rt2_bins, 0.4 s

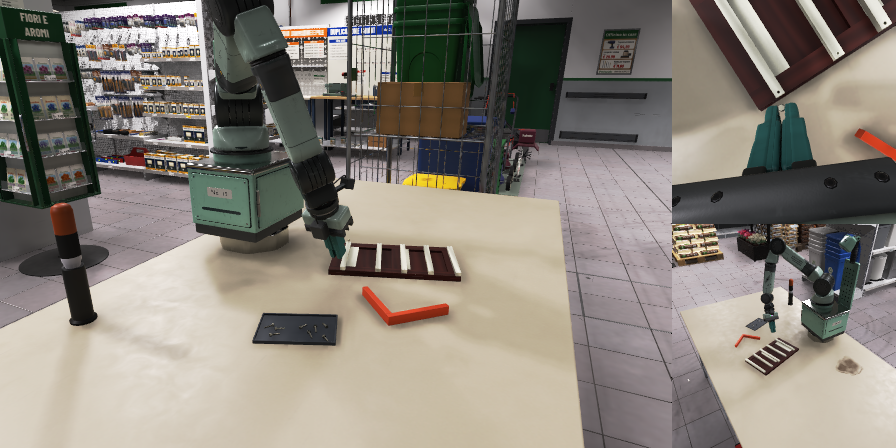R 321 -131 74, 6 43 -90, 100 -9 2, 6. Camera 700 -980 450, -39 86 -32, 91 41 0

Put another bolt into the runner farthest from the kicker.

0 127 139 109 145 127 124 254
